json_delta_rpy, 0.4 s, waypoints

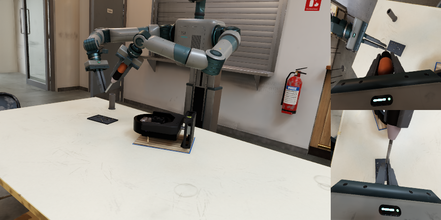R 646 -203 175, 0 43 -90, 100 0 0, 7. L 649 -104 267, -1 -65 -76, -61 61 -51, 35. Base. Camera 1597 917 475, -78 -57 -26, -60 79 8

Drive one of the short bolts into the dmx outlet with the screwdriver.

{"right": {"position": {"x": -0.7, "y": -2.3, "z": 3.8}, "rotation": {"roll": 0.0, "pitch": 0.0, "yaw": 0.1}, "grip": 0.07}, "left": {"position": {"x": -0.1, "y": 0.4, "z": 1.2}, "rotation": {"roll": 0.1, "pitch": 0.5, "yaw": 0.5}, "grip": 0.19}, "base": {"forward": 0.0, "left": -0.1, "turn_left": 0.0}}
